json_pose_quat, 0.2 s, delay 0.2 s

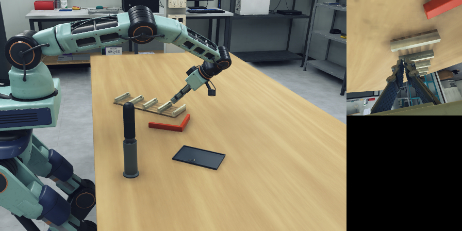R 557 192 811, -49 49 -72, -67 -74 -6, 6. Base. Camera 230 -1149 1330, 21 89 -40, 97 -22 2
{"arm": {"position": [0.557, 0.192, 0.811], "rotation": [0.159, -0.870, 0.322, 0.338], "gripper": 0.006}, "base": [0.000, 0.000, 0.000]}

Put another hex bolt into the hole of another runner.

{"arm": {"position": [0.550, 0.198, 0.809], "gripper": 0.000}}
